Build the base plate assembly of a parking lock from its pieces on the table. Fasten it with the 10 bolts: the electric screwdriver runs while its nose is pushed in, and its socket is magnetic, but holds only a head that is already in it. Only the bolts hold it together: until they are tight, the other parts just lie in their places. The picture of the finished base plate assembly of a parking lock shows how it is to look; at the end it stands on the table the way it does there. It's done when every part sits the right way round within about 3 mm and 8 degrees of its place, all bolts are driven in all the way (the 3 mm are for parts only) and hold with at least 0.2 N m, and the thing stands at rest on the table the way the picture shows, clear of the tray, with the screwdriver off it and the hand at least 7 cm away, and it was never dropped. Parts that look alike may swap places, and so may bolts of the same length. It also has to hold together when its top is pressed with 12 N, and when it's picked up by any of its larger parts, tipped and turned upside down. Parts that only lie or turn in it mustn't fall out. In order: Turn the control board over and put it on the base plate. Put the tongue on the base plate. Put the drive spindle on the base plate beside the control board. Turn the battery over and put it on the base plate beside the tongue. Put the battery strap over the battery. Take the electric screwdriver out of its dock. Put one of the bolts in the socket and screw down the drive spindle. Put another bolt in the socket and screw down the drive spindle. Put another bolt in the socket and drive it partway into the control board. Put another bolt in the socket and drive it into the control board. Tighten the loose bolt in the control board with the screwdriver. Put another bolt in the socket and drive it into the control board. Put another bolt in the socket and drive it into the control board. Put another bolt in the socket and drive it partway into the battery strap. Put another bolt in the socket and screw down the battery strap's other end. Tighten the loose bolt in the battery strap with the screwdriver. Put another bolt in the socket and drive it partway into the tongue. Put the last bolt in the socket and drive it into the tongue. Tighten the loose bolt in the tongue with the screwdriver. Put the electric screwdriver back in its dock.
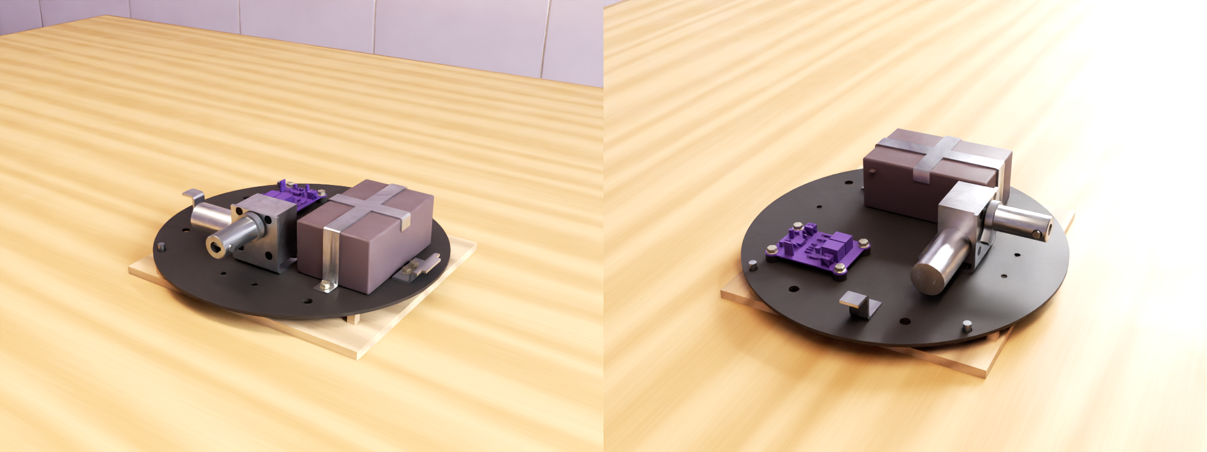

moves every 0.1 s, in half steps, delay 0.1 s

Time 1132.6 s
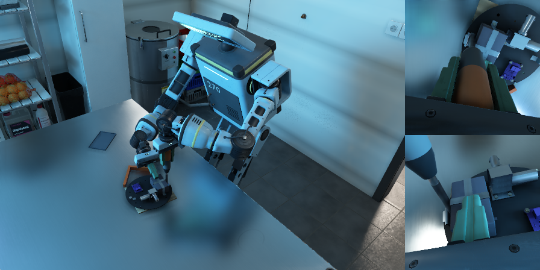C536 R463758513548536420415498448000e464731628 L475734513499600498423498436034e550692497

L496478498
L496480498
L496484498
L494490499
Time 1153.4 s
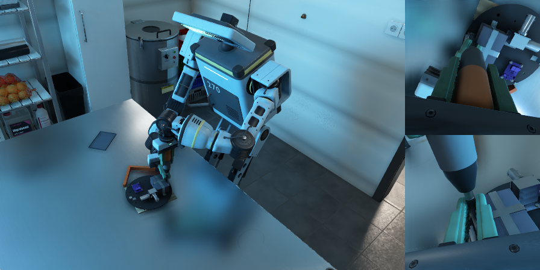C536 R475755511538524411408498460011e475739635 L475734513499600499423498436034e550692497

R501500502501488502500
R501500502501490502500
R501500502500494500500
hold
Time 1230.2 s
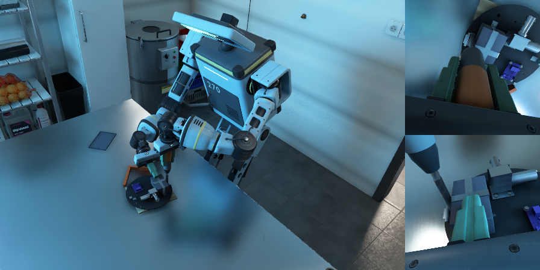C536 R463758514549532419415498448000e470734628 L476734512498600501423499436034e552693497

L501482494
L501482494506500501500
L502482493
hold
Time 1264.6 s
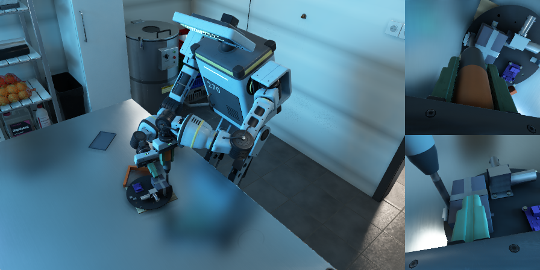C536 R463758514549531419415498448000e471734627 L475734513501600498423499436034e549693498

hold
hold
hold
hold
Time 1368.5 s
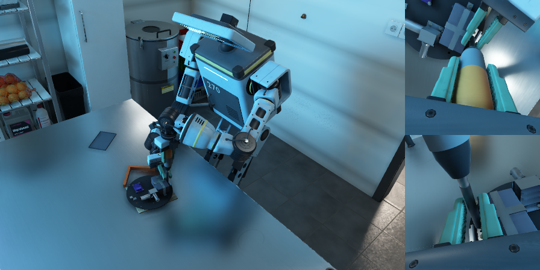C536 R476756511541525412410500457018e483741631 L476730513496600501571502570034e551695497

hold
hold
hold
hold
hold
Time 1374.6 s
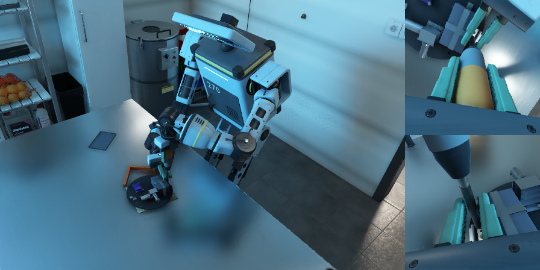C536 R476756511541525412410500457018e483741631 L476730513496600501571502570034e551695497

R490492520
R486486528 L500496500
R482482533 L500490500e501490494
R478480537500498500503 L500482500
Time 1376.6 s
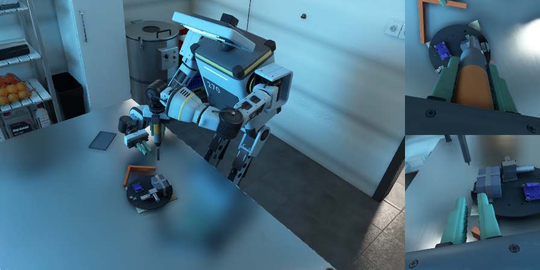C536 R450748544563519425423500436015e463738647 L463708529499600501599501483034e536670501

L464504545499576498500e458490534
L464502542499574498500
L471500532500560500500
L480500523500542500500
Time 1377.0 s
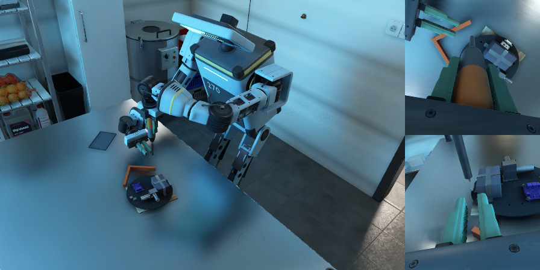C536 R450748544563519425423500436015e463738647 L456709538501600501575500433034e527669509

L490500513500522500500
L496498505500508500500
hold
hold
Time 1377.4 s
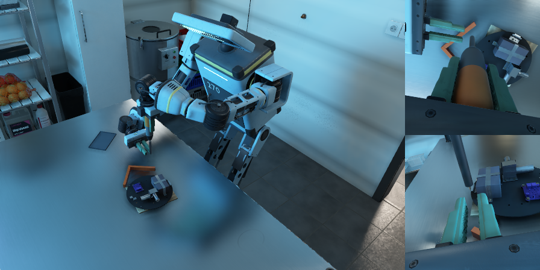C536 R450748544563519425423500436015e463738647 L454709540501600501564500423034e524668512

hold
hold
hold
hold
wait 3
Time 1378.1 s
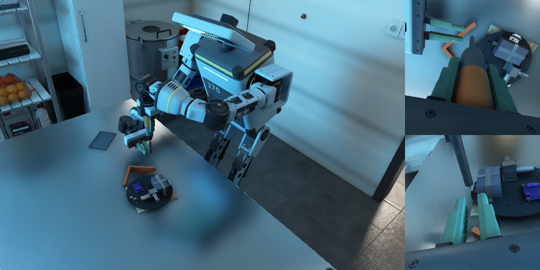C536 R450748544563519425423500436015e463738647 L454709540501600501564500423034e524668512

hold
hold
hold
hold
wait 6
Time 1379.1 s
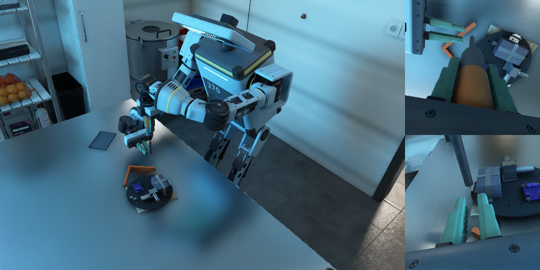C536 R450748544563519425423500436015e463738647 L454709540501600501564500423034e524668512

hold
hold
hold
hold
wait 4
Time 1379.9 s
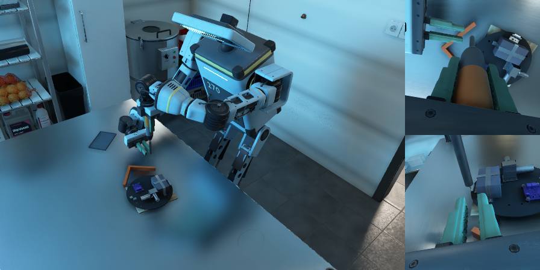C536 R450748544563519425423500436015e463738647 L454709540501600501564500423034e524668512

hold
hold
hold
hold
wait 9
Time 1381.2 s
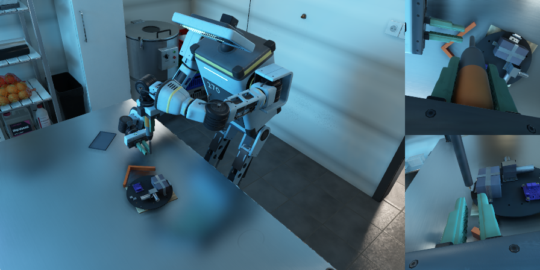C536 R450748544563519425423500436015e463738647 L454709540501600501564500423034e524668512

hold
hold
hold
hold
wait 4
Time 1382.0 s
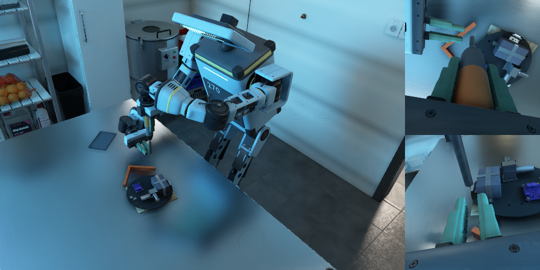C536 R450748544563519425423500436015e463738647 L454709540501600501564500423034e524668512

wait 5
R502500499500500500503
R503500498
R507500492500500500495
R509500488
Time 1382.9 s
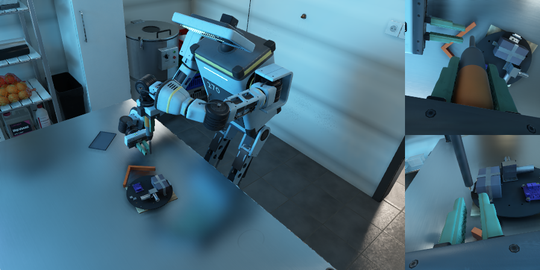C536 R450748544563519425423500436018e463738646 L454709540501600501564500423034e524668512

R512500486
R514498485
R512498486
R509498488
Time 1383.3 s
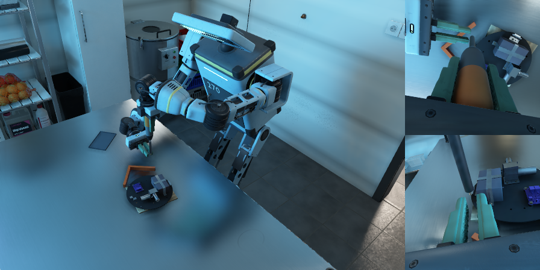C536 R453748541563519425423500436013e464738645 L454709540501600501564500423034e524668512

R507498492
hold
R502500499
R500500500500500500488
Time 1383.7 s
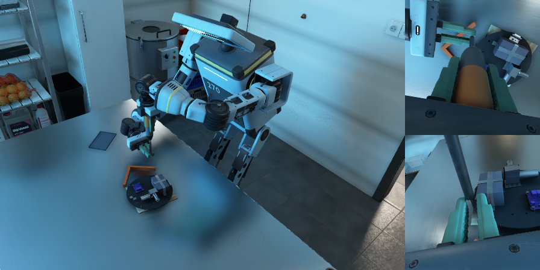C536 R454747539563519425423500436013e464738643 L454709540501600501564500423034e524668512

hold
hold
hold
hold
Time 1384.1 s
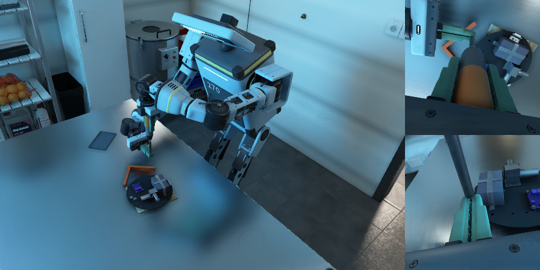C536 R454748539563519425423500436001e464738643 L454709540500600501564500423034e524668512

hold
R500498500
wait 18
L500496500
hold
L498494501
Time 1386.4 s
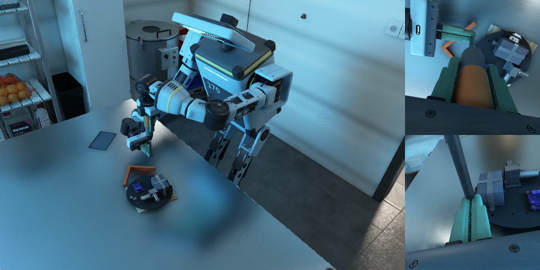C536 R454747539563519425423500436001e464738643 L454709540501600501564500423034e524668512

L498492501
hold
L501492502
hold
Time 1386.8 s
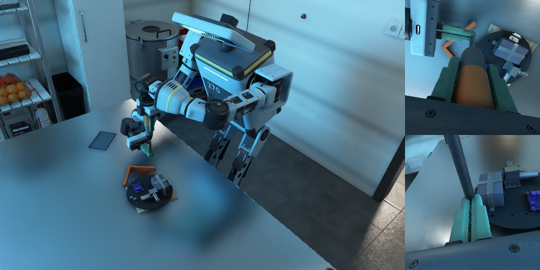C536 R454747539563519425423500436001e464738643 L453709540501600500564500423034e524668512

hold
hold
hold
hold
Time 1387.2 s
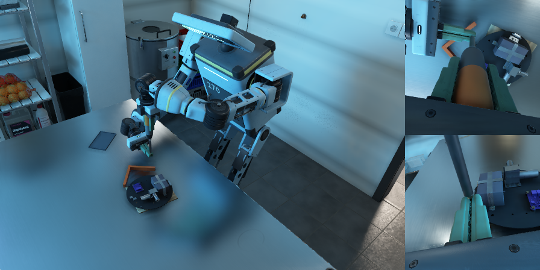C536 R454747539563519425423500436002e464738643 L453708540501600501564500423034e524668512

hold
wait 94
L500496500
L500494500
L499490498
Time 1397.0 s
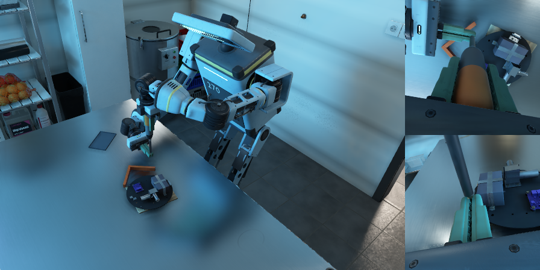C536 R454747539563519425423500436002e464738643 L453708540501600501564500423034e524668512

L495484496
L494484495
L492488496
L495492496
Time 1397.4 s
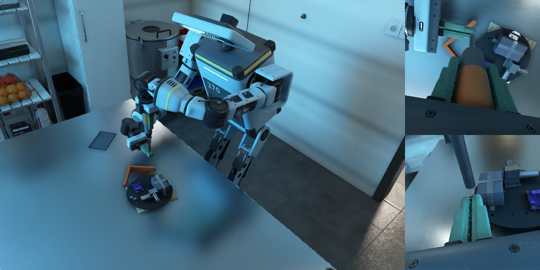C536 R454747539563519425423500436002e464738643 L453705540501600501564500423034e523666513

hold
hold
L500498500
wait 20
L503502500
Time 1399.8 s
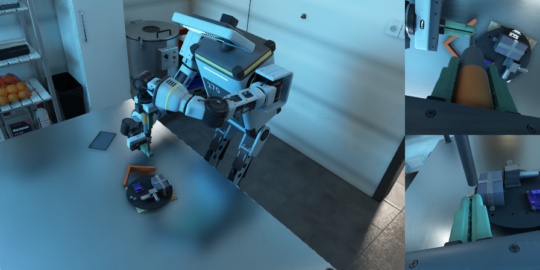C536 R454747539563519425423500436002e464738643 L452705539501600501564500423034e523666514

L507506502
L508512504
L507512502
L504508502
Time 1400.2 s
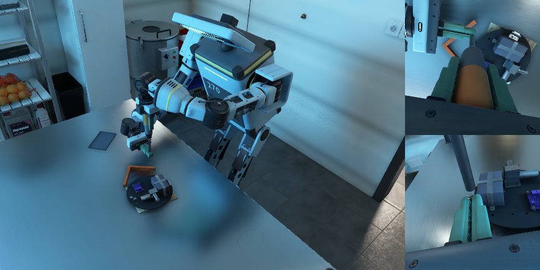C536 R454747539563519425423500436002e464738643 L453707540501600501564500423034e523667513

L501502502
hold
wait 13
L501500502
L501502502500502500500
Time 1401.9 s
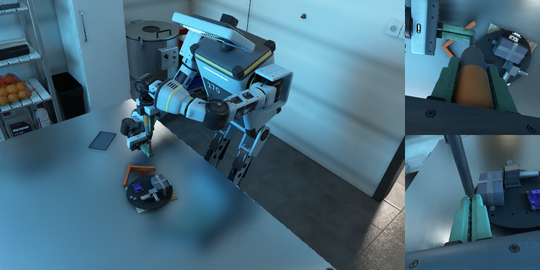C536 R454747539563519425423500436002e464738643 L453708540501600501564500423034e524668512

L500504500500514500500
L500502500500530500500
L500500500500546500500
L500500500500558500500
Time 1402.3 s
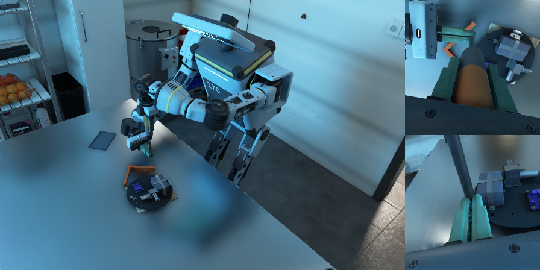C536 R454747539563519425423500436002e464738643 L453709540501600501555500417034e524668512

L502500499500564500500
L502500499500564500500
L500500497500564500500
L499500498500564500500
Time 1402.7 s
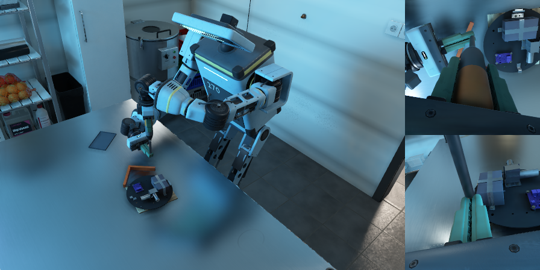C536 R454748539563519425423500436002e464738643 L454709540501600501512501401034e524669512

L500500500500564500500
L500498500498564501500
L500498500501566502500
L499498498501566502500
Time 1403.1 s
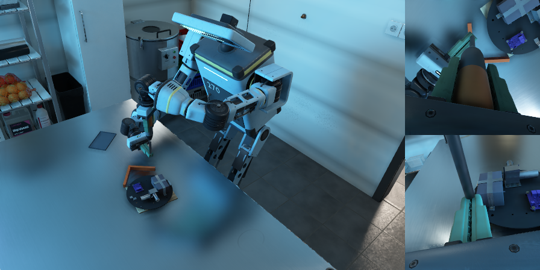C536 R454747539563519425423500436002e464738643 L453709540501600501470501404034e524669512

L500500500501564502500
L500500500500562500500
L500500500500558500500
L500500500500548500500
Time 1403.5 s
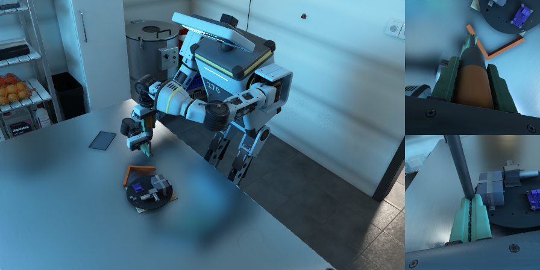C536 R454747539563519425423500436001e464738643 L453709539501600501425501434034e524669512

L500500500500528500500
L500500500500510500500
hold
hold
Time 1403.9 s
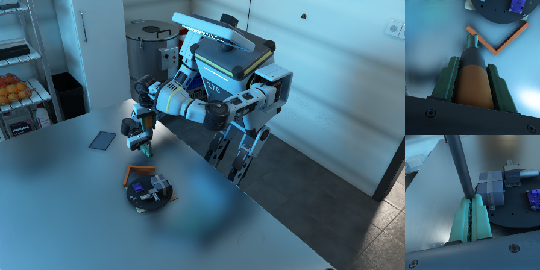C536 R454747539563519425423500436002e464738643 L453709539501600501412501453034e524669513

Le494542509
hold
hold
hold
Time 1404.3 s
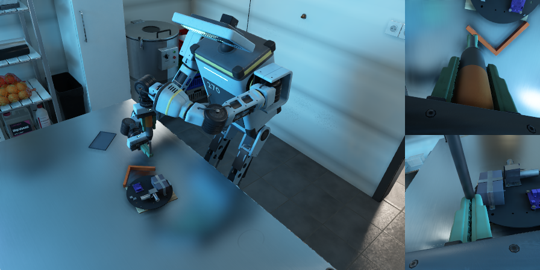C536 R454748539563519425423500436002e464738643 L453709539501600500412501453034e523675514

L500500500
hold
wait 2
R500498500498500501514
hold
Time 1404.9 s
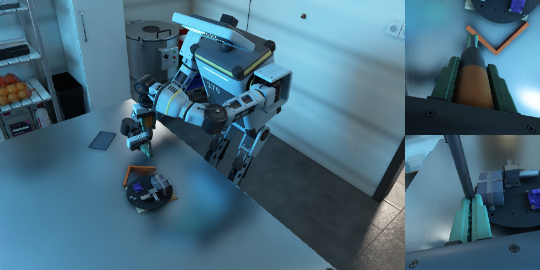C536 R454747539563519425423500436002e464738643 L453709539501600501412501453034e523675514

hold
hold
hold
hold
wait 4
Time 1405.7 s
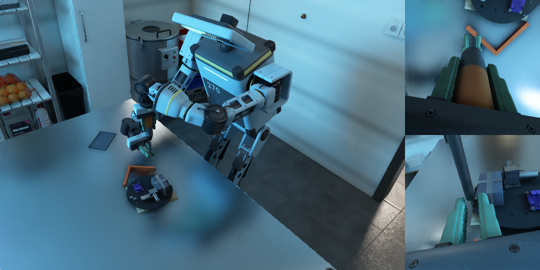C536 R454747539563519425423499436016e464738643 L453709539501600501412501453034e523675514

hold
hold
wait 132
R498498504 L500494500
R491498512 L501486502e502484499
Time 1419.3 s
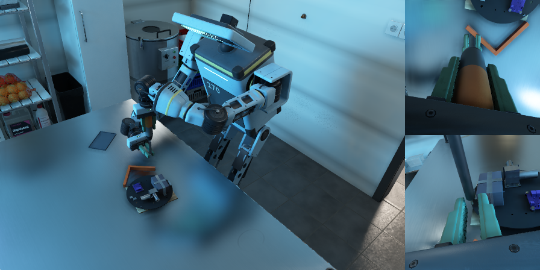C536 R454747539563519425423499436016e464738643 L453709539501600501412501453034e523675514

R481492524 L508480494500504500500e509474488
R469482536 L521480482498508501500e524472475
R462468546 L538494464498514501500e542476456
R456446551e469488538 L556506445498520504500
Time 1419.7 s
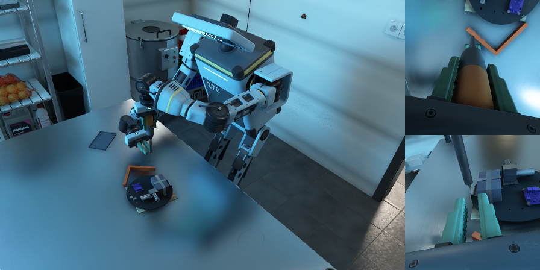C536 R450746544563519424423500436016e462738647 L455707538501600500410501456034e525671511

R457438555502500499500 L567526432497522502500
R454426552 L568528431497524502500
R454430555 L566534435498524501500
R453426553 L557534442497522502500e571516461
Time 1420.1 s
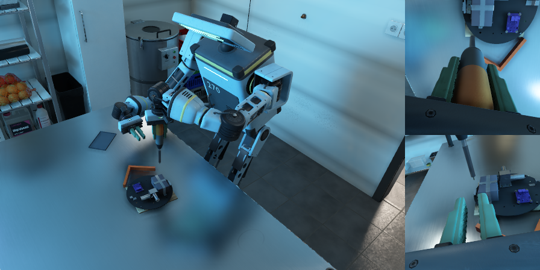C536 R440732556563519424423500436016e456735655 L468711524498600498404498471034e540672499

R454428552 L540540457497516502500
R457430550 L522546476
R464440542 L507542490499502498500
R473456530 L500530497
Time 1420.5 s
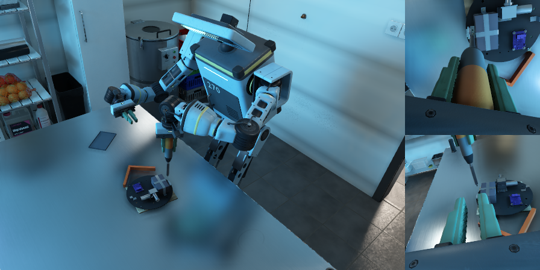C536 R432718566563519424423500436016e448730661 L477719515496600497402496482034e552676493

R485474516 L499516498
R495488506 L500506500
hold
hold
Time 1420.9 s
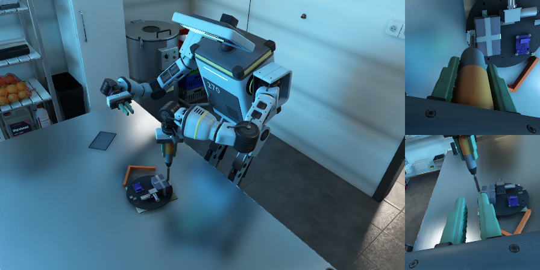C536 R427710571563519425423500436016e445727662 L477725514497600496402496482034e552679493

hold
hold
hold
hold
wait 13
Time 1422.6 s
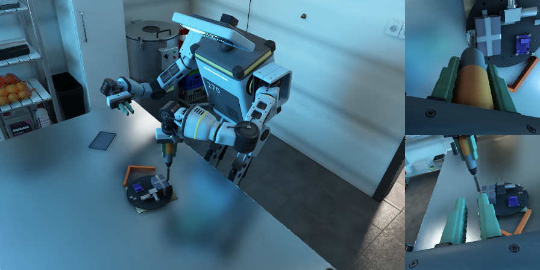C536 R427710571563519425423500436016e445727662 L477725514497600496402496482034e552679493

hold
hold
hold
hold
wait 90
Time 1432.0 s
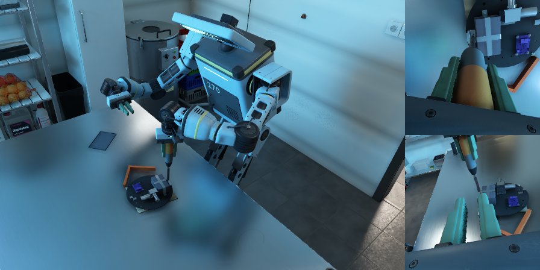C536 R427710571563519425423500436016e445727662 L477725514497600496402496482034e552679493

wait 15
L500500500
L498508501
L496514501
L494520499
L494518499
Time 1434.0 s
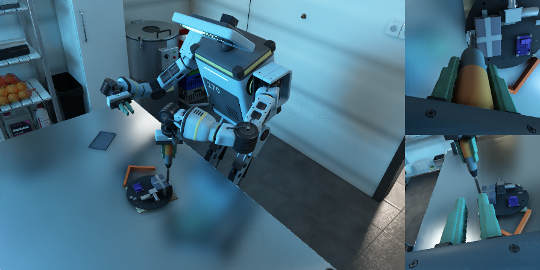C536 R427710571563519425423500436016e445727662 L477727514497600496402496482034e552680493

L497514500
L500506500
hold
hold
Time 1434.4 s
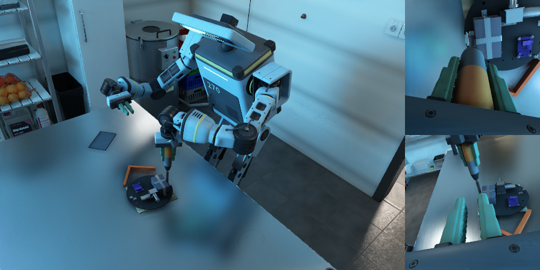C536 R427710571563519425423500436016e445727662 L476730514497600496402496482034e552681494

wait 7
L500498500
L500500500
hold
L500500500
L499500498
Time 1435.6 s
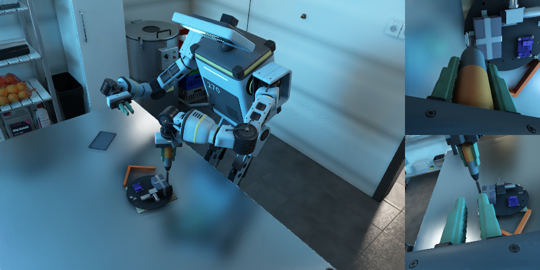C536 R427710571563519425423500436016e445727662 L476731514497600496402496482034e552682494

L500500497
L500500500
L500502500
hold
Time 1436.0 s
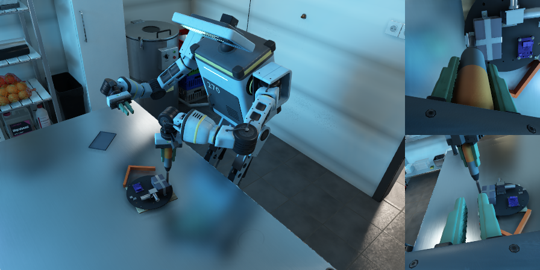C536 R427710571563519425423500436016e445727662 L476731514497600496402496482034e552682494

hold
hold
hold
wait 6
L498500501
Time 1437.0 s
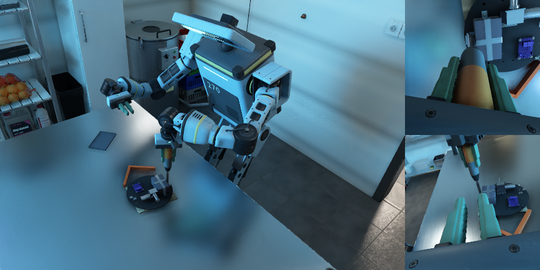C536 R427710571563519425423500436016e445727662 L476732514497600497402496482034e552682494

hold
hold
hold
hold
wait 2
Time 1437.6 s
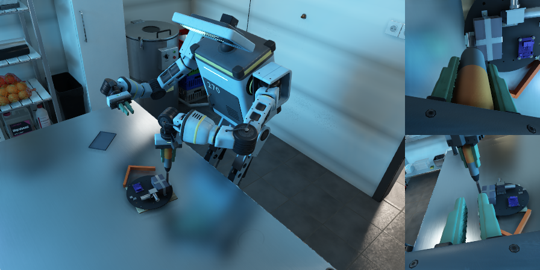C536 R427710571563519425423500436016e445727662 L476732514497600497402497482034e552682494

hold
hold
hold
hold
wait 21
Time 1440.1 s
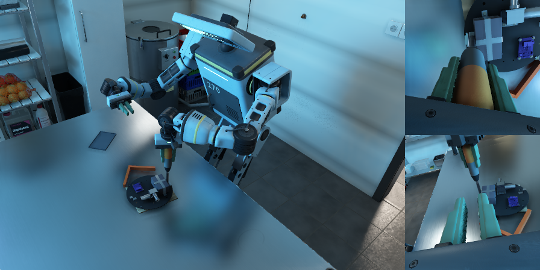C536 R427710571563519425423500436016e445727662 L476732514497600497402497482034e552682494

hold
hold
hold
hold
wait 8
